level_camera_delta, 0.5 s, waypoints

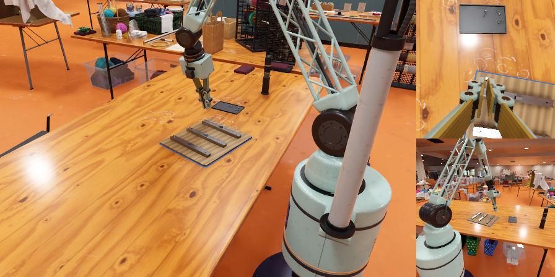R -1 622 1395, 21 96 19, 77 -4 -64, 6. Base. Camera 728, 0 50 87, 100 -1 0

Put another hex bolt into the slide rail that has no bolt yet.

R487518468521503489494 B500500500
